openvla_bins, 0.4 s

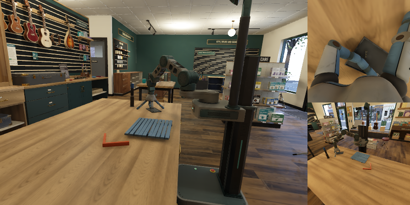R -30 74 1583, -3 97 22, 23 23 -95, 0, tips 0 -6 127, 127 0 136, 0 7 126, -129 0 133. Base. Camera 398, 4 -98 -21

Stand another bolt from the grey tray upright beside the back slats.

131 103 116 126 138 130 0 128 128 128 125 128 130 128 128 129 131 128 131 128 128 128
